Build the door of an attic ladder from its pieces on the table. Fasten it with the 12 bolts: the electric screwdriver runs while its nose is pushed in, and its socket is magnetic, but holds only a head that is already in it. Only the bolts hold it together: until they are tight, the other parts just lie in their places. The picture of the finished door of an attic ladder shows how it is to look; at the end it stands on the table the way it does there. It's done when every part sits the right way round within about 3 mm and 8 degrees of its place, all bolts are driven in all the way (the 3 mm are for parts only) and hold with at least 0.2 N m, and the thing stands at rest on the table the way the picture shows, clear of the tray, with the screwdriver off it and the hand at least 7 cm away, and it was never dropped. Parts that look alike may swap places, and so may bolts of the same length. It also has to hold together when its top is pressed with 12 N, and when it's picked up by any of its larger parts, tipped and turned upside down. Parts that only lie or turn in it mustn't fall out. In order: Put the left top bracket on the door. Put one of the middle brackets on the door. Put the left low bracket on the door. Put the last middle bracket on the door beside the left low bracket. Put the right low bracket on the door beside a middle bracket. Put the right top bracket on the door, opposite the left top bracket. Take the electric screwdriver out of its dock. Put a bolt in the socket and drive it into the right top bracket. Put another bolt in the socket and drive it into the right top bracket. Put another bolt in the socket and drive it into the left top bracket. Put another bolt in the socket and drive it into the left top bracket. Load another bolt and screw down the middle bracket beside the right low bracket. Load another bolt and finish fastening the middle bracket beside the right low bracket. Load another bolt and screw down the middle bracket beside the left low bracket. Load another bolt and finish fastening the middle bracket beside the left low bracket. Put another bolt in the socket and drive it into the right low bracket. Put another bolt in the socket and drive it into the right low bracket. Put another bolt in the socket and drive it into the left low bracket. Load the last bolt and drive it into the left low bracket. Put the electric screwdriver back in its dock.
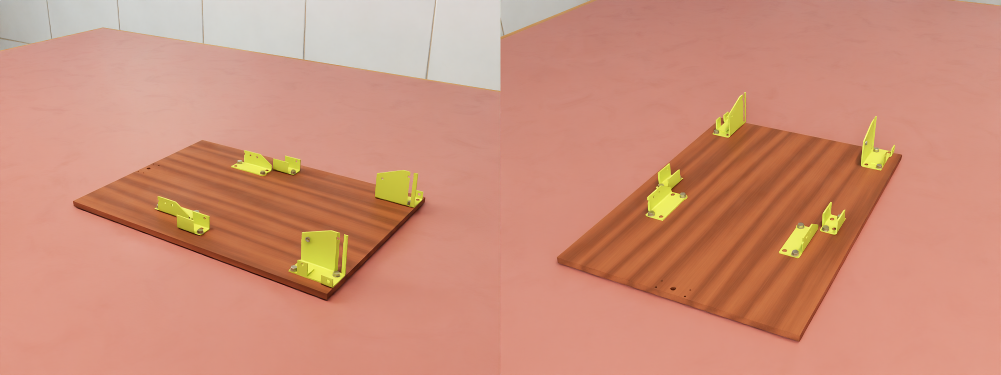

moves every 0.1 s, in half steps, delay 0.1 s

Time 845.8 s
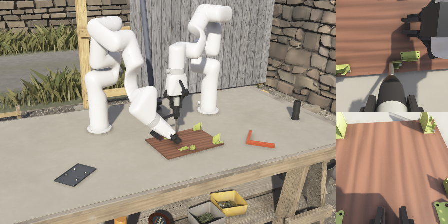C521 R516682639565570529541500409016e440554665 L516648664500600500409500459034e566548750

hold
hold
hold
hold
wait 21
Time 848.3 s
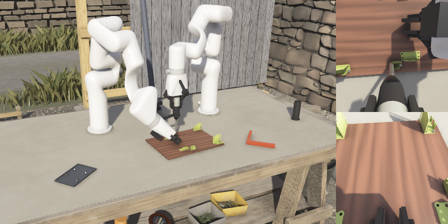C521 R516682639565570529541500409016e440554665 L516648664500600500409500459034e566548750

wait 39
L503510504
L501508503
L501504503
L501500503
L501496503
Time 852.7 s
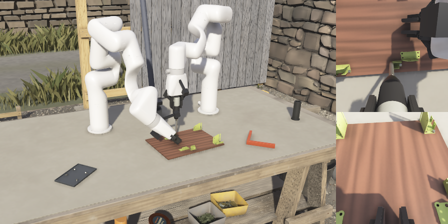C521 R516682639565570529541500409016e440554665 L516647664500600500409500459034e566548750

L499492502
L500490500
L500486500
R496508503 L500478500
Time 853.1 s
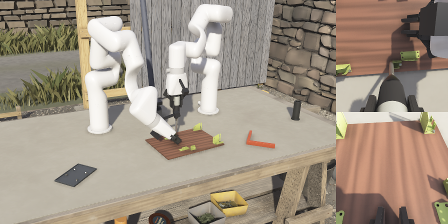C521 R516682639565570529541500409016e440554665 L516646664500600499409500459034e567548751

R496506503 L501474498
R496496503 L501464489
R496478503501500503500 L500456479
R493458496503504506500 L501450462
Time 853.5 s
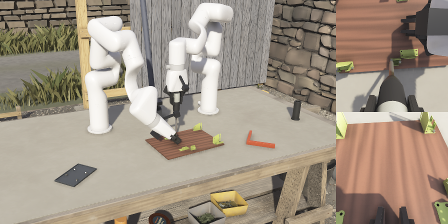C521 R516682640565570529541501409016e439553666 L516641663500600500409500459034e567548751

R486444488508512511500 L500450445
R468450480519522520500 L504458434
R454454468527532526500 L502462426
R437468461532540534500 L502466421
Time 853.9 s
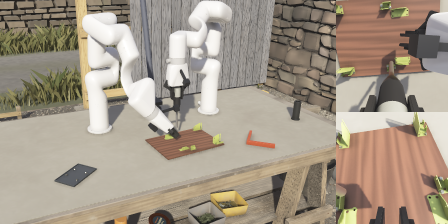C521 R512671637561574529530512405016e430549674 L516631652500600500409500459034e563548744

R433474456533548539500 L502468419
R432486458534550542500 L501468428
R429492454534554542500 L502468435
R429498454531556542500 L502474451
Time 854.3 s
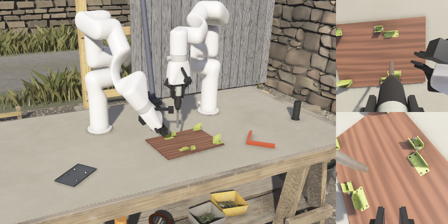C521 R498667628549582528490538408016e424548678 L517625636500600501409500459034e558551732

R431500455527556542500 L500482466
R429502454525558541500 L499490481
R428504453522560542500
R429502454521560541500
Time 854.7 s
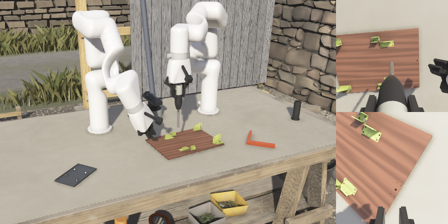C521 R483667619536589527443544431016e423548677 L517622630500600500409500459034e556553729

R429500451518562542500
R428500453515562543500
R428500453511564543500
R428502456507564541500
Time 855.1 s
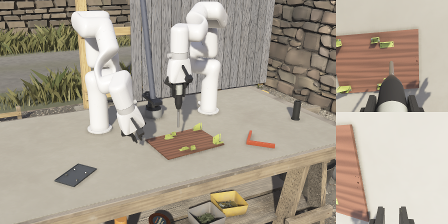C521 R468667609520594526409528470016e423549674 L517622630500600500409500459034e556553729

R428504453506564540500
R427502450503566540500
R428502453501566539500
R429500454498564537500
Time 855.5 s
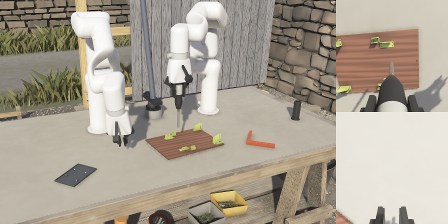C521 R453667600505597524401501516016e423550669 L517622630500600500409500459034e556553729

R430500452494566540500
R429500454492566539500
R431500455489564537500
R428498453484564537500
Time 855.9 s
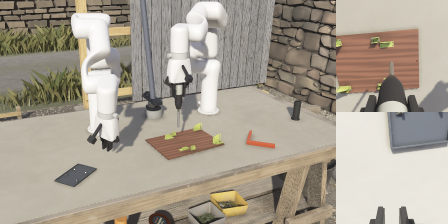C521 R438667590489597522422478559016e425551664 L517622630500600500409500459034e556553729

R431496455482564536500
R431500455481564535500
R431506455478562536500
R432514458474562534500
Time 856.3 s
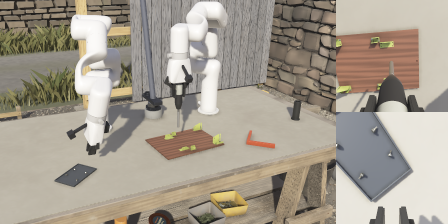C521 R423667581474595518465473590016e427553658 L517622630500600500409500459034e556553729

R433518456471560532500
R435528460472556530500e527522463
R441534463473550528500
R451538473477538521500
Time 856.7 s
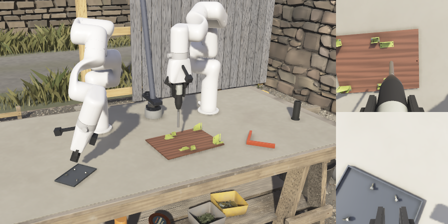C521 R410672572459590515510488599016e432558650 L517622630500600500409500459034e556553729

R464536482483526514500
R480532491491514509500
R491524495
R496514498
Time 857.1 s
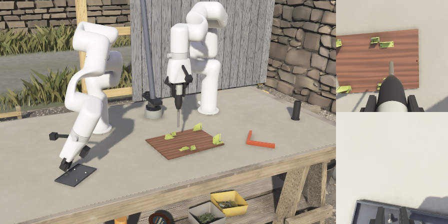C521 R403679569453587514528500596016e434562645 L517622630500600500409500459034e556553729

hold
hold
hold
hold
hold
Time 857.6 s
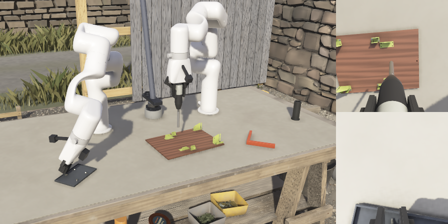C521 R402680569453587513527500596016e435562645 L517622630500600500409500459034e556553729

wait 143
R500500500500500500493
R499504502
R497510501500498500500
R496514503
R495512502
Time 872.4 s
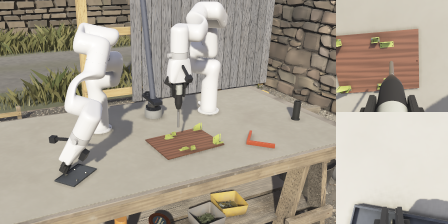C521 R402682569453587513527500596008e435563644 L517622630500600500409500459034e556553729

R497508501
R496506503
R497504501
R496504500
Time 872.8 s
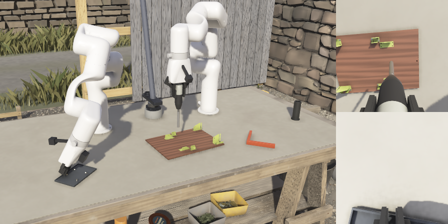C521 R401683569453587513527500596008e435563643 L517622630500600500409500459034e556553729

R497502501
R500502500
hold
hold
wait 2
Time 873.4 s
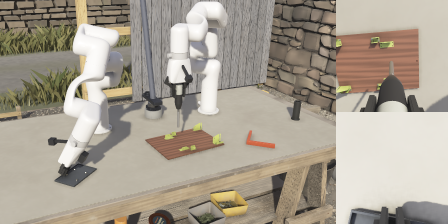C521 R401683569453587513527500596008e435563643 L517622630500600500409500459034e556553729

hold
hold
hold
R500502500500498500495
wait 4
